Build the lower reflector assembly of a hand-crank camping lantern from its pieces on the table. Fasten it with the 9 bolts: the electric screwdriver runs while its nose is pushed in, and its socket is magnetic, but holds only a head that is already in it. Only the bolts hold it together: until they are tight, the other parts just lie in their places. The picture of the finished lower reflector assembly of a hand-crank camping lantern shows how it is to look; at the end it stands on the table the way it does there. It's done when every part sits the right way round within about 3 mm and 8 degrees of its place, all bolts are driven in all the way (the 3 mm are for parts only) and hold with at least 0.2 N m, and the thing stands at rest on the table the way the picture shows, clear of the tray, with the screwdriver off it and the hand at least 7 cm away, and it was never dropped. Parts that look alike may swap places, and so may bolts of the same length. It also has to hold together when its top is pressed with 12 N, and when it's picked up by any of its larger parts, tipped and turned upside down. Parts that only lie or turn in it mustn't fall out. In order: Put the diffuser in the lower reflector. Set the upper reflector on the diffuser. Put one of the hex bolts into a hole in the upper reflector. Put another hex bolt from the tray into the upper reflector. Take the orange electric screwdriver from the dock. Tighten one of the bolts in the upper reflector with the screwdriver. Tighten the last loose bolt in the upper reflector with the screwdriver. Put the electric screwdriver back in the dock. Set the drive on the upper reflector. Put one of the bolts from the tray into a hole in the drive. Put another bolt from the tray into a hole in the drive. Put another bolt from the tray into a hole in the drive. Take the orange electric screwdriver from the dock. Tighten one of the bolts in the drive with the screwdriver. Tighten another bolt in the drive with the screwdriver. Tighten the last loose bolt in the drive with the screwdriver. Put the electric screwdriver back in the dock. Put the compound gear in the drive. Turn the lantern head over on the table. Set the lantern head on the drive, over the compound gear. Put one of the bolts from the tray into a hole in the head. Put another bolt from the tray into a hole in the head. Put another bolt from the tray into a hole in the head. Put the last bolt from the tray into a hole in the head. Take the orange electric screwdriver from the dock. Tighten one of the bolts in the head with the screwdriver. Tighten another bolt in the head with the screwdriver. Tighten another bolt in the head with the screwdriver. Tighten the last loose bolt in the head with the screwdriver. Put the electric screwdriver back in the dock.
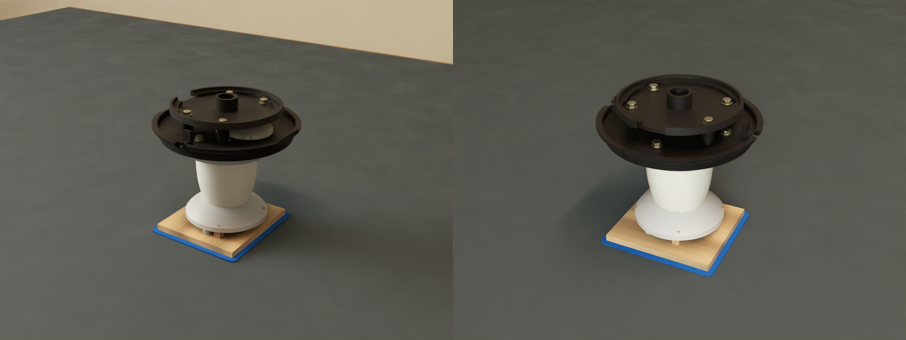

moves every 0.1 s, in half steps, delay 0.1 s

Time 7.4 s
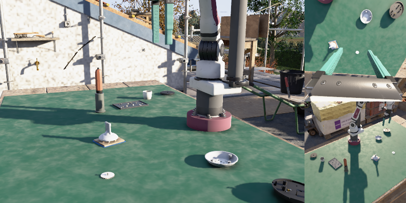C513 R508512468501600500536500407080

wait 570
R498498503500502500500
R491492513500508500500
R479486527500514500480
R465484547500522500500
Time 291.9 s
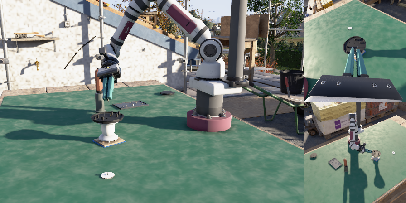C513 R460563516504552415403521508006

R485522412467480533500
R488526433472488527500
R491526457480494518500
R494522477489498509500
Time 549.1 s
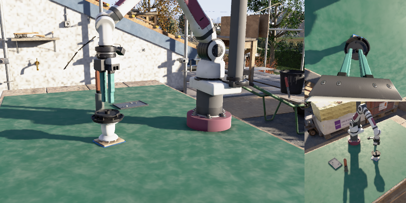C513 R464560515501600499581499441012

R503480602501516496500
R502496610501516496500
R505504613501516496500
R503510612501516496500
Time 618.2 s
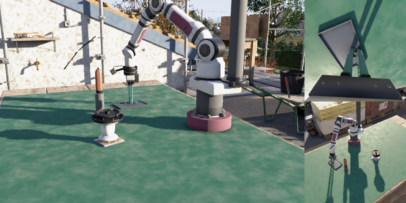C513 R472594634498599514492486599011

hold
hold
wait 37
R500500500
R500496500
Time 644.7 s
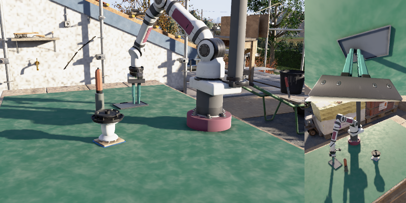C513 R479594631498599512401500483011

hold
R500502500498500499490
hold
hold
hold
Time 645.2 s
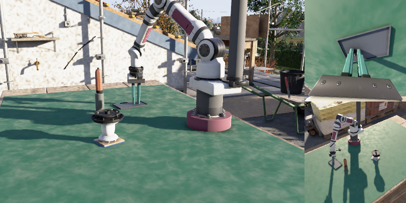C513 R479594631498599511401500483011

hold
hold
hold
hold
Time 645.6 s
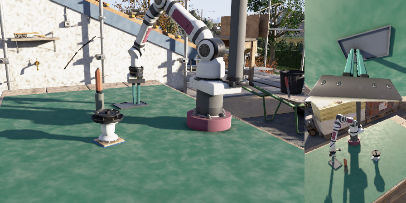C513 R479594631498599511401500483006

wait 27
R500500500
R500494500
R499484494
R497468483496502502500
R494452469492504504500
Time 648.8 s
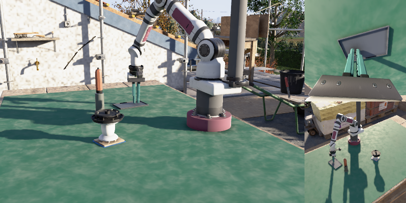C513 R478591629497599511401499484006

R490442447488506504500
R489438424483506503500
R487444406479504502500
R485452395473500503500
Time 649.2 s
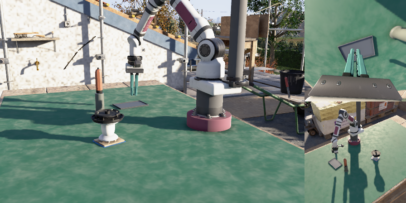C513 R476578615495600501401495488006

R484460389472498502500
R483464387470498501500
R483468384467498502500
R484470382466496501500
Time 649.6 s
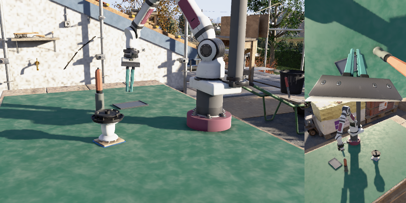C513 R472570591493598482401491488006

R487474382464496499500
R487476382464494499500
R485478381462494498500
R485478381463494497500
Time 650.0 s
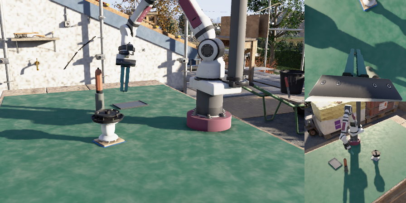C513 R469565566495591459402489487006

R485480381462494496500
R485482381460492494500
R484484379460492494500
R485486381458494493500
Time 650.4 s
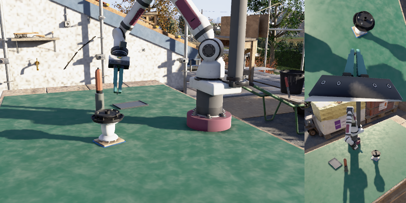C513 R466561541502578437402489484006

R484488382460494492500
R486492383458494490500
R487498384457496488500
R488506390459500486500
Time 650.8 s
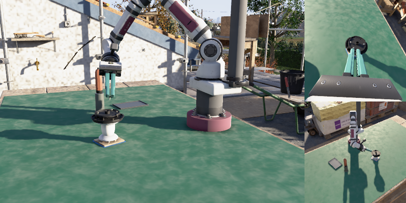C513 R463560516511556418402492482006

R489518403463504484500
R490524423467506485500
R492524451476506489500
R495520475486504493500
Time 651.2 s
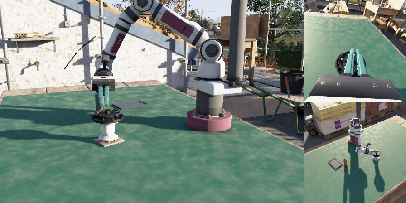C513 R461564500514535407401499485006

R500512490
R499506497
hold
hold
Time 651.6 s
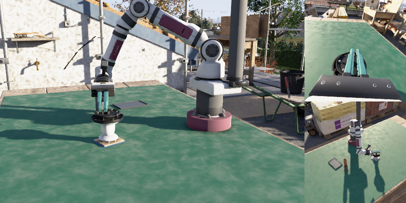C513 R461566499513532406401500486006

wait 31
R500500500499500497500
R500500500496502495500
R500502500
R500504500
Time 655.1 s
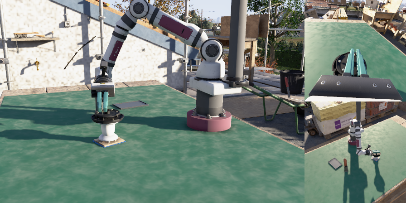C513 R461566499513530406401502487006

R500504500
R500504500
R500506500
R500506500
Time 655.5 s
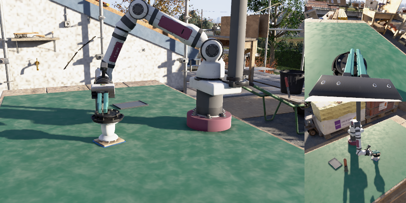C513 R461567499513530406401502487006

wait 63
R500500500500500500515
R500500500500500500504
hold
hold
hold
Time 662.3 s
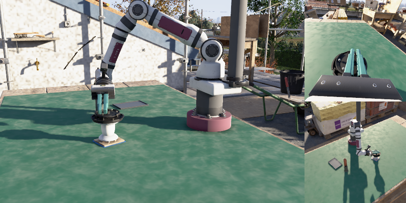C513 R461567499513530406401502487007

hold
R500498500
R500496500
R501488503
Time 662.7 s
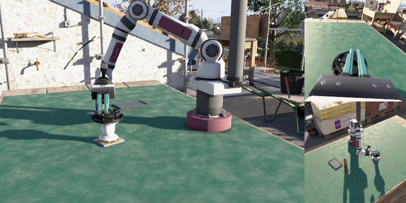C513 R461567499513530406401502487010

R503476507
R507462515502500501500
R516450526504498505500
R523440540508496510534
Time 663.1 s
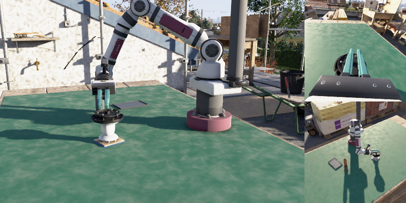C513 R462561501513531406401501487010

R525438559513494516500
R524440575519492522500
R518448587522490528500
R509456596528486529500
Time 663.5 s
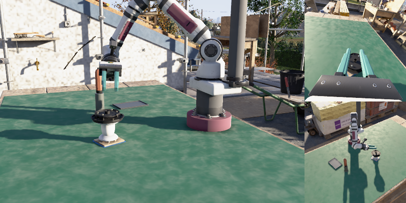C513 R467548514510543410402489483043

R503462602533484533500
R495466606539482534500
R486470609543480532500
R479476612546478529500
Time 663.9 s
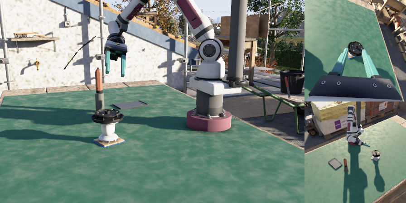C513 R467540536506567426409472468044

R473482613545478526500
R468486614546478522500
R462490615546478517500
R458494614546480515500
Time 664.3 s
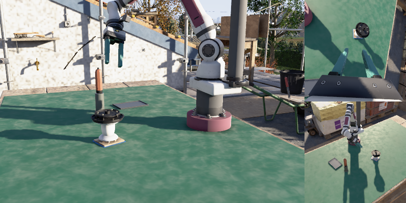C513 R462536560502587451422471445044

R453498611545480512500
R448506607543482508500
R444516602540484506500
R443526594535484505500
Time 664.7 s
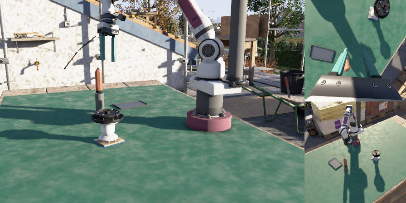C513 R452537583501598479432485428044

R446540579531486504500
R454552560525490503500
R467564538516494501500
R479568520509496501500
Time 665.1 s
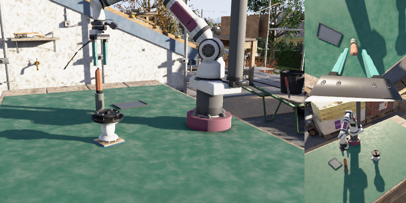C513 R442546597501600498439499421044

R491562506
R497548501
R498532499
R498518499
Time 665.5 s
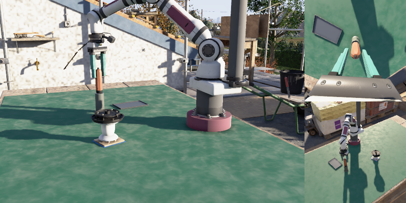C513 R440558599500600500440500420044

hold
hold
hold
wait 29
R500504500
